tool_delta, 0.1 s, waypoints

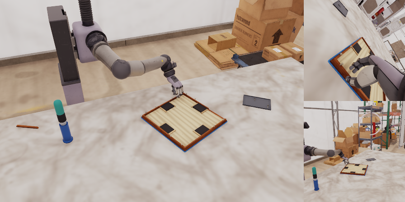R 133 877 1196, -3 100 -2, 68 1 -74, 18, tips 13 24 104, 20 55 105, 5 55 105, -9 33 55. Base. Camera 914, 0 61 79, 100 0 0

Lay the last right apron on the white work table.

R499499475500500500501t500500500i500500500m500500500r500500500 B500500500
